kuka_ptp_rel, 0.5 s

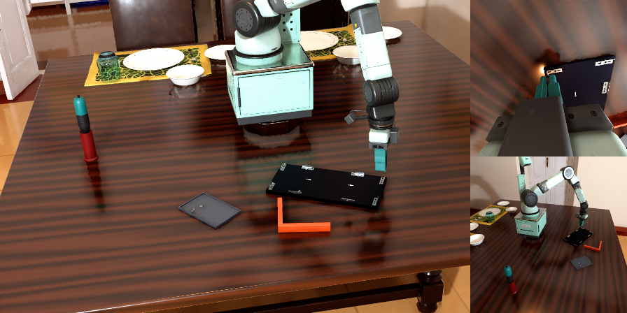R joints -39 58 -13 96 28 27 -54, 446 230 53, 2 4 -100, 87 -49 0, 6. Camera 1885 -324 947, -87 9 -49, 14 99 -6

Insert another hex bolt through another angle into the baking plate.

PTP_REL {A1 0.98, A2 2.20, A3 1.17, A4 -0.42, A5 0.27, A6 -2.02, A7 -0.62}
GRIP(0.2)
